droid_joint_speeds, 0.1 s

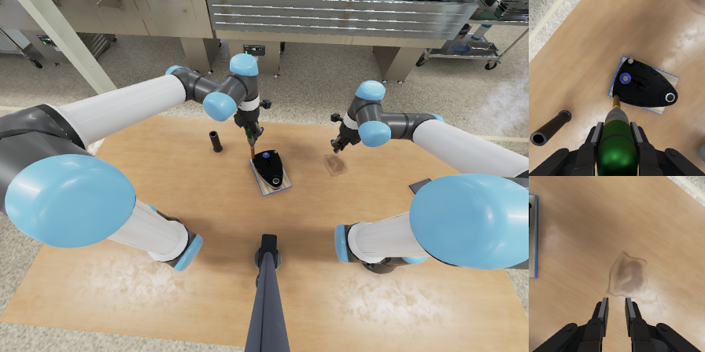R joints 2 -7 126 119 90 -31, 448 -270 152, 1 1 -100, 55 -84 0, 22. L joints 24 0 109 109 89 159, 434 101 222, 0 -1 -100, -71 -71 1, 35. Camera -95 5 846, 48 4 -88, 8 -100 0

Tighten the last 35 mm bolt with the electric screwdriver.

[0.00, 0.00, 0.00, 0.00, 0.00, 0.00, 0.74, 0.00, 0.00, 0.03, 0.03, 0.00, 0.00, 0.70]
